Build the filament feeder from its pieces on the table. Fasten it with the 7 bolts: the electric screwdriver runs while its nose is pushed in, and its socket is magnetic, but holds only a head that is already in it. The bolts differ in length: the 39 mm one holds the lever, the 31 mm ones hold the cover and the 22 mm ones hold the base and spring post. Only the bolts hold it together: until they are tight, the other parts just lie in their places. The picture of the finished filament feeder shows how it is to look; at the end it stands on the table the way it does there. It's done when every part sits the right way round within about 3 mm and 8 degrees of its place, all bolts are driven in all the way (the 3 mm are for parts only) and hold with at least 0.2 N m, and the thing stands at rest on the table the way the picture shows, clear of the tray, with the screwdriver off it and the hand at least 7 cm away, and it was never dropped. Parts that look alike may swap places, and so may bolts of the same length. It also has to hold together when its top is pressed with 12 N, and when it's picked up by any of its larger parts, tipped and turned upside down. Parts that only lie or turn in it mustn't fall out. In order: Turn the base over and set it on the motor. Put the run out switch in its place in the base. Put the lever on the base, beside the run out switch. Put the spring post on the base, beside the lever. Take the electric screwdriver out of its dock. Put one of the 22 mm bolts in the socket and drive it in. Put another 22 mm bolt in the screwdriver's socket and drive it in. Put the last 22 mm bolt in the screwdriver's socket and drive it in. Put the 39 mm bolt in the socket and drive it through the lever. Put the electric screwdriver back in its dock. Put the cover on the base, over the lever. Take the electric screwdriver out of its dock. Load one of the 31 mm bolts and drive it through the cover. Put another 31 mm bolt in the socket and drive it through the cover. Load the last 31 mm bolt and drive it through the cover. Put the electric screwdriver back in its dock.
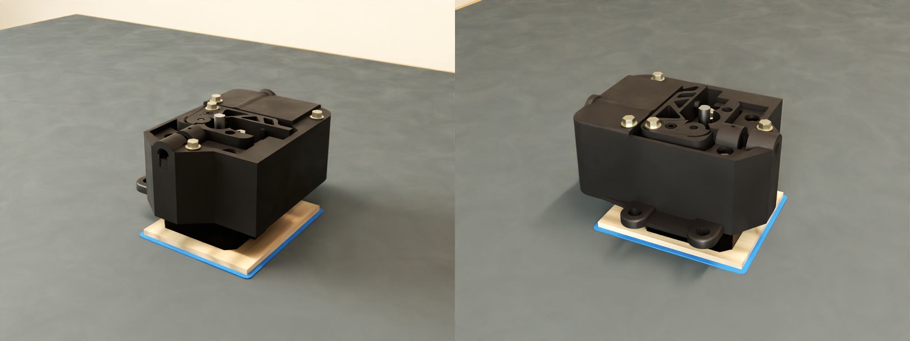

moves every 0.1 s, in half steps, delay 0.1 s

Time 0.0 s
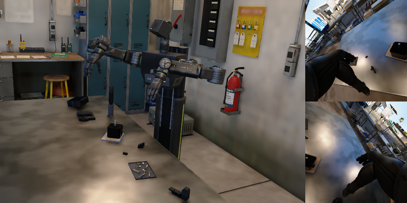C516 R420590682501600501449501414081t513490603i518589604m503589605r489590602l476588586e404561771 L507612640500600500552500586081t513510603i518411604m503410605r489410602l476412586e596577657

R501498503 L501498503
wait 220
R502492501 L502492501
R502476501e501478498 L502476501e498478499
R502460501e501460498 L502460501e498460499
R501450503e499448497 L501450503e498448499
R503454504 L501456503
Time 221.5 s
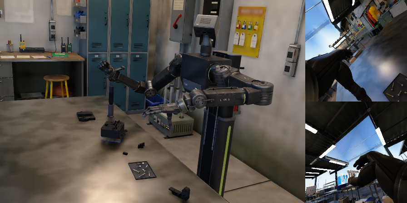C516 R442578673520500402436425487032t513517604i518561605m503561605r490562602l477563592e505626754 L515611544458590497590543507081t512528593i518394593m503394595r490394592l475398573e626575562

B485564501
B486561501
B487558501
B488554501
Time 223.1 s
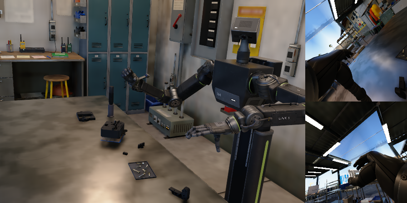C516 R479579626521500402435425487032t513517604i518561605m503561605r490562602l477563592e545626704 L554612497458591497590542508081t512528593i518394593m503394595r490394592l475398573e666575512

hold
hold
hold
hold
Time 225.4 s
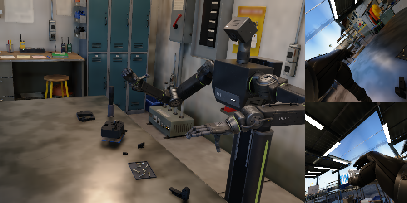C516 R480578626521500402436425486032t513517604i518561605m503561605r490562602l477563592e545626704 L554612497458590497590543508081t512528593i518394593m503394595r490394592l475398573e666575513

hold
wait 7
Rt500499500i500502500
Rt500494501i499508502m500493497r500496498l500499499
Rt499484501i497518501m501482483r501484489l502488496
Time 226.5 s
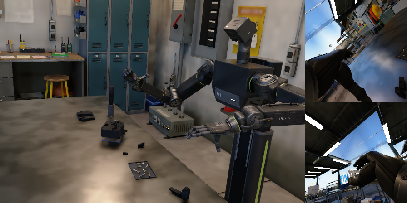C516 R480578626521500402436425486033t513516604i518562605m503561605r490562602l477563592e545626704 L554612497458590497590543508081t512528593i518394593m503394595r490394592l475398573e666575513

Rt500477500i496523499m502477467r501474473l504474484
Rt500479498i496519497m501484463r502478461l505471467
Rm501494476r501490468l503483465
Rm500498492r501498484l501495478
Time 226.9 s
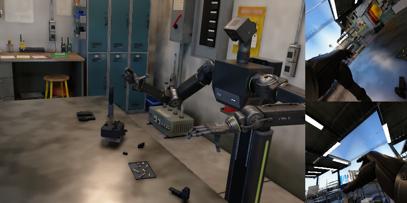C516 R480578626521500402436425486057t512493604i513587604m505537568r491534567l482533567e545626704 L554612497458590497590543508081t512528593i518394593m503394595r490394592l475398573e666575513

Rm500500497r500500497l500500492
Rr500500498
Rr500500498l500500498
hold
Rr500500498
Rl500500499
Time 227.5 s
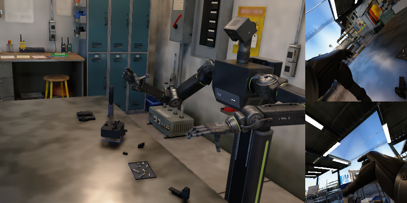C516 R480578626521500402436425486061t512490603i513589604m505537563r492534557l482532552e545626704 L554612497458590497590543508081t512528593i518394593m503394595r490394592l475398573e666575513

Rl500501499
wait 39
R504500501t500502501i500497501
R511506491506496495500t500508501i500492501
R522514475512492489500t500512501i500489501
R535524458520488483500t500511501i500488501
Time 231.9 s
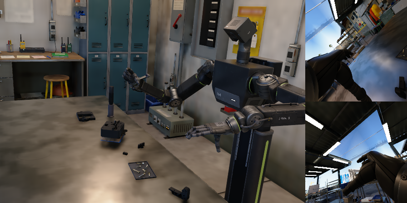C516 R480579625522501402435426485054t512493604i513583605m505537563r492534556l482533550e545626704 L554612497458591497590543508081t512528593i518394593m503394595r490394592l475398573e666575513

R546532445527484479500i500487500
R552538436530482476500t500504499i500488500
R555542433533482474500t500504498i500489500
R557542434533482472500t500507499i500495500e468440530
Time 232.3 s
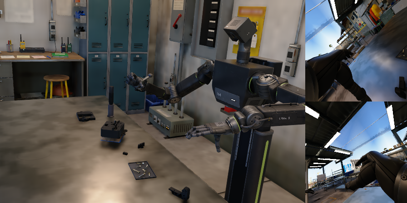C516 R487584617530511405429436470037t513504605i513569605m505537563r492534556l482533550e543622709 L554612497458590497590543508081t512528593i518394593m503394595r490394592l475398573e666575513

R557542436535480473500t500510500i500497500
R557542436535480473500t500502500i500496499
R557542436535480473500t501512499i502484497m500500498r500500498l500500498
R557544434535482473500t502524495i503474492m500500497l501500498
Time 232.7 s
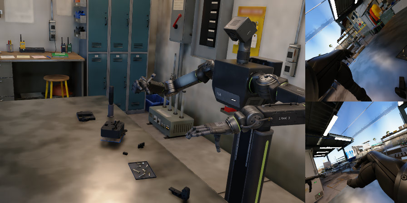C516 R498593604545524414425458449025t513511605i513562605m505537562r492534556l482533550e538613713 L554612497458590497590543508081t512528593i518394593m503394595r490394592l475398573e666575513

R559544434535482473500t503534489i504470487r500500497l501500498
R559544434535482473500t499495501i498514503m500500502r500500501l500500501
R557542434535480473500i497523507m500500502
R556544431535480473500e461468440
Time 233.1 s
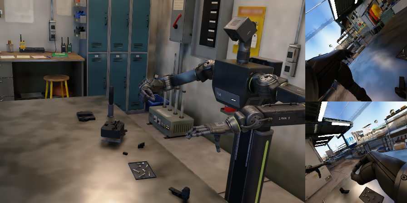C516 R507600594557530423426478437000t514531601i516542600m505537560r492534554l482533549e531605709 L554612497458591497590543508081t512528593i518394593m503394595r490394592l475398573e666575513

R556544431535480473500m500500501
R556544431535482475500
R554546432537484475500
R549548435538486476500
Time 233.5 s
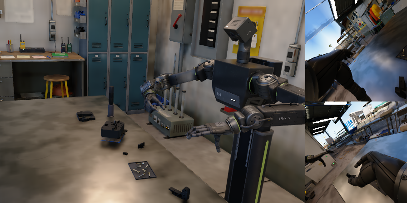C516 R518609581572534439434507425021t512516605i513562605m505537562r492534555l482533550e525601698 L554612497458591497590542508081t512528593i518394593m503394595r490394592l475398573e666575513

R541552439540490478500
R530554448541496483500
R518556460543502488500
R503556476545508495500
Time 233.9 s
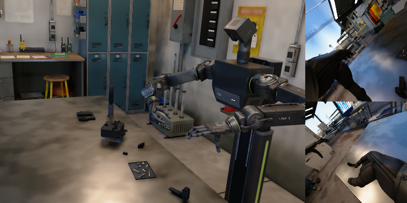C516 R524617572579536451440529425021t512516605i513562605m505537563r492534555l482533550e522599685 L554612497458591497590543508081t512528593i518394593m503394595r490394592l475398573e666575513

R488554490544514500500e487460459
R474548505541520508500
R462544516537524515500
R455538526536526519500
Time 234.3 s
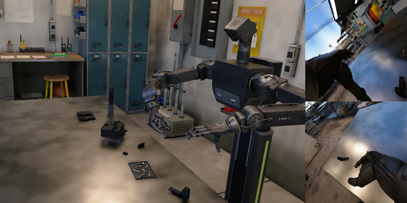C516 R522627569576549457435549442021t512516605i513562605m505537563r492534555l482533550e520593677 L554612497458591497590543508081t512528593i518394593m503394595r490394592l475398573e666575513

R450536533533528522500
R448534535532528524500
R447536536532528524500
R447536536532528524500
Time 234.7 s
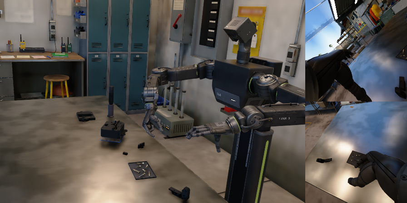C516 R515634574564564457423550460021t512516605i513562605m505537563r492534555l482533550e519587677 L554612497458590497590543508081t512528593i518394593m503394595r490394592l475398573e666575513

R447536536532528524500
R448536535531526524500
R449536533531526524500
R449538533531528524500
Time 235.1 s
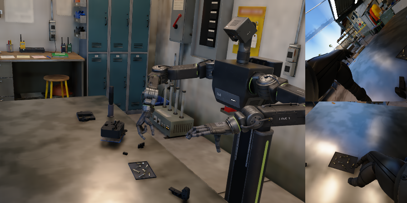C516 R504642580546580462411543485021t512516605i513562605m505537563r492534555l482533550e518584675 L554612497458590497590543508081t512528593i518394593m503394595r490394592l475398573e666575513

R448538535532528524500e503490463
R448538535532528524500
R448538535532526524500
R450538533532526524500
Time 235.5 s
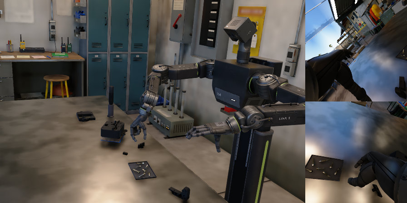C516 R494648586529592472405532507021t512516605i513562605m505537563r492534555l482533550e518582670 L554612497458590497590543508081t512528593i518394593m503394595r490394592l475398573e666575513

R450538533532528524500
R451540531533528522500e514500438
R451540531531528522500
R454544530529526521500
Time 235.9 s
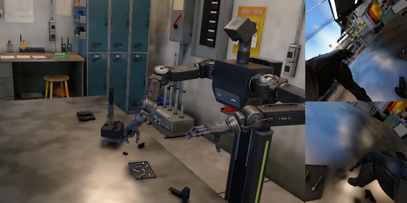C516 R485656592513598486405516526021t512516605i513562605m505537563r492534555l482533550e520583662 L554612497458591497590543508081t512528593i518394593m503394595r490394592l475398573e666575513

R460548528525522520500e525528437
R475556520519514514500
R489556509
R499542504
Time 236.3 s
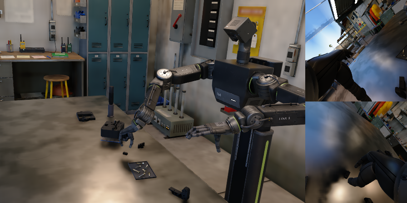C516 R478664596502600499408502539021t512516605i513562605m505537563r492534555l482533550e523586653 L554612497458590497590543508081t512528593i518394593m503394595r490394592l475398573e666575513

hold
hold
hold
hold
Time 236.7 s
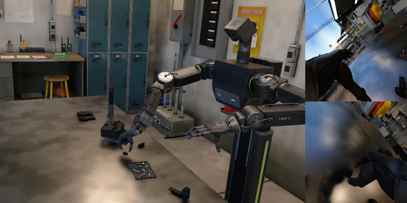C516 R478668596501600500408501539021t512516605i513562605m505537563r492534555l482533550e525590650 L554612497458590497590543508081t512528593i518394593m503394595r490394592l475398573e666575513

R501500502
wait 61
R501502502
R501508502499502502500
R501512502
R501512504500504500500
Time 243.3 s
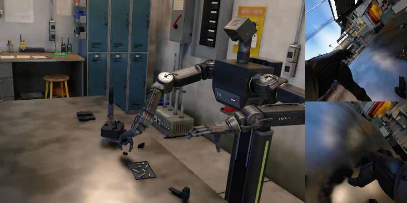C516 R478668596501600500408501539021t512516605i513562605m505537563r492534555l482533550e526590650 L554612497458590497590543508081t512528593i518394593m503394595r490394592l475398573e666575513

R501512504
R501512504498502499500
R501514502
R501514502
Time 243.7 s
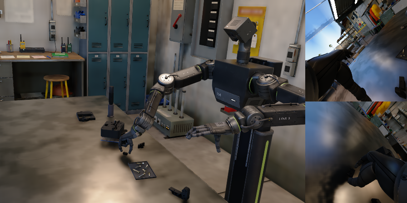C516 R478671596501600500409501541021t512516605i513562605m505537563r492534555l482533550e526592649 L554612497458590497590543508081t512528593i518394593m503394595r490394592l475398573e666575513

R501510502
hold
hold
Rt500502500i500499500
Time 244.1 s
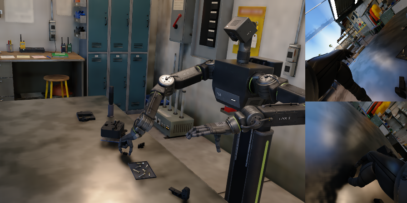C516 R478673596501600499409501541021t512516605i513562605m505537563r492534555l482533550e527594648 L554612497458590497590543508081t512528593i518394593m503394595r490394592l475398573e666575513

Rt500506500i500495500
hold
Rt500505500i500495500
Rt500505500i500494500
Rt500504500i500494500
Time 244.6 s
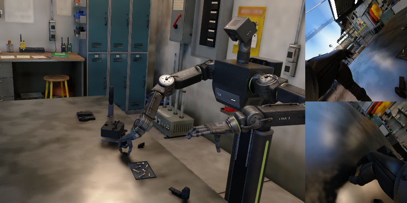C516 R477673596501600499409501541015t512522605i513561606m505537562r492534555l482533550e527594648 L554612497458590497590543508081t512528593i518394593m503394595r490394592l475398573e666575513

Rt500504500i500493500
Rt500505500i501492499
Rt500501500i500495499
Rt500505498i501491497m500500499r500500499l501500499
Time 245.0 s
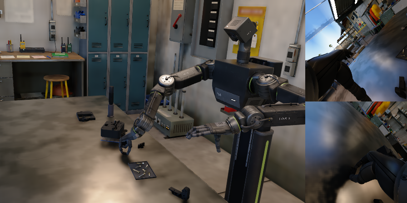C516 R477672596501600500409501541009t512525605i512558606m505537562r492534555l482533550e527593648 L554612497458590497590543508081t512528593i518394593m503394595r490394592l475398573e666575513

Rt501509497i502487497m500500497r500500497l501500498
Rt501510497i502489497
Rm500500497l501500498
Rm500500497r500500498l501500498
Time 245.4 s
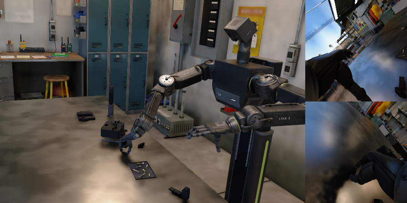C516 R478673596501600500409501541009t512525604i513556606m505537560r492534553l482533548e527594648 L554612497458590497590543508081t512528593i518394593m503394595r490394592l475398573e666575513

Rr500500498
Rm500500497r500500498l500500498
Rr500500498l500500498
Rm500500498r500500498
Rm500500498r500500498l500501498
Rm500500498r500501498
hold
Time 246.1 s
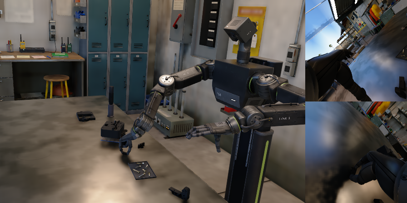C516 R478673596501600500409501541009t512525604i513556605m505537555r492534549l482533544e527594648 L554612497458590497590543508081t512528593i518394593m503394595r490394592l475398573e666575513

Rm500501498l500501499
Rr500501499
hold
hold
Rr499501499
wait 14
Rt502510497
hold
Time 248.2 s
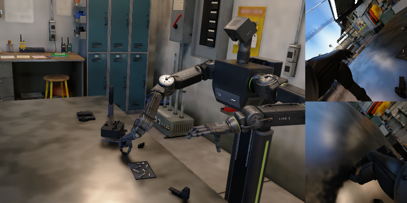C516 R478673596501600500409501541009t512525604i513556605m505538552r491536547l482535543e527594648 L554612497458590497590543508081t512528593i518394593m503394595r490394592l475398573e666575513

Rt501509498
hold
hold
Rt500510497
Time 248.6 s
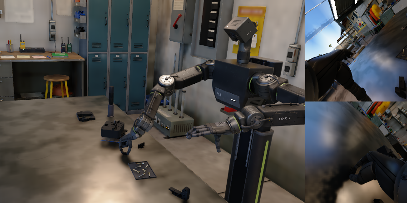C516 R478673596501600500409501541009t513525605i513556605m505538552r491536547l482535543e527594648 L554612497458590497590543508081t512528593i518394593m503394595r490394592l475398573e666575513

hold
hold
hold
hold
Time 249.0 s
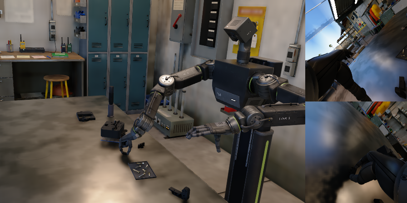C516 R478673596501600500409501541009t513526604i513556605m505538552r491536547l482535543e527594648 L554612497458590497590543508081t512528593i518394593m503394595r490394592l475398573e666575513

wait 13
Rt501509497
hold
Ri501490498
hold
hold
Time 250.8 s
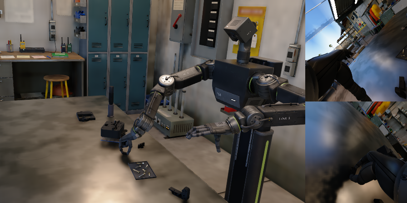C516 R478673596501600500409501541009t513526604i513556605m505538552r491536547l482535543e527594648 L554612497458590497590543508081t512528593i518394593m503394595r490394592l475398573e666575513

hold
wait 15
Rt500509498
hold
hold
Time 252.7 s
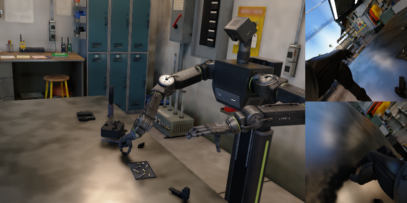C516 R478673596501600499409501541009t513526604i512556606m505538552r491536547l482535543e527594648 L554612497458590497590543508081t512528593i518394593m503394595r490394592l475398573e666575513

hold
hold
R501498502
R501480502
R499458504500498500500
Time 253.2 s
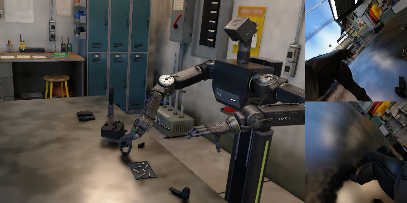C516 R478673596501600500409501541009t512526604i512556606m505538552r491536547l482535543e527594648 L554612497458590497590543508081t512528593i518394593m503394595r490394592l475398573e666575513

R495438511500486500500
R494432521500474500500e468444551
R489436530500462500500
R487446536498458499500
